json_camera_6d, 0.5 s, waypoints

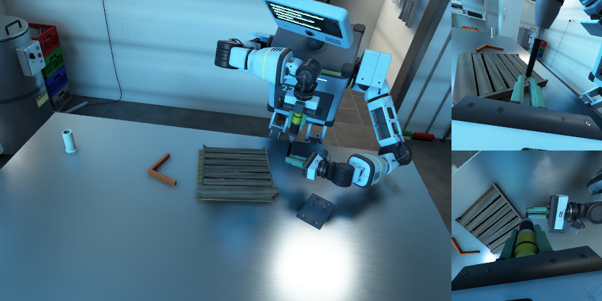R 253 -91 1209, -7 77 63, 93 28 -24, 32. L 250 32 1304, -84 -27 47, 54 -50 68, 11. Base. Camera 937, 7 -78 -63
{"right": {"position": [0.253, -0.091, 1.209], "rotation": [0.359, -0.569, 0.740, 0.930, 0.280, -0.237], "gripper": 0.032}, "left": {"position": [0.250, 0.032, 1.304], "rotation": [-0.053, -0.825, -0.562, 0.540, -0.498, 0.679], "gripper": 0.011}, "base": [0.000, 0.000, 0.000]}

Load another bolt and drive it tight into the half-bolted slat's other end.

{"right": {"position": [0.203, -0.103, 1.192], "rotation": [0.359, -0.568, 0.740, 0.931, 0.279, -0.237], "gripper": 0.015}, "left": {"position": [0.259, 0.035, 1.299], "rotation": [-0.051, -0.825, -0.563, 0.540, -0.497, 0.679], "gripper": 0.011}, "base": [0.000, 0.000, 0.000]}
